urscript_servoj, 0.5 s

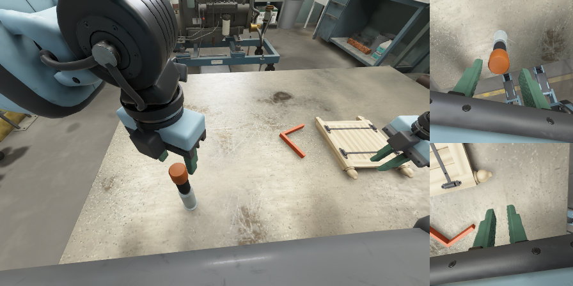R joints 112 92 -81 119 -89 92 121, 374 -472 912, 0 0 -100, -100 5 0, 18. L joints 132 23 -80 120 -73 97 69, 361 53 1017, 0 1 -100, -50 -87 -1, 56. Torso joints 377. Base. Head -5 52. Camera 200 -7 1272, 61 -5 -79, -9 -100 0
servoj([1.9572, 1.6064, -1.4084, 2.0853, -1.5526, 1.6017, 2.1039]) # right
rq_move(212) # right
servoj([2.2978, 0.4100, -1.4018, 2.0942, -1.2679, 1.6893, 1.1967]) # left
rq_move(125) # left
set_torso([0.377])
set_base([0.000, 0.000, 0.0000])
set_head([-0.0870, 0.9062])

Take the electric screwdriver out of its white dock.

servoj([2.1886, 0.4363, -1.4909, 2.1745, -1.4185, 1.6186, 1.2234]) # left
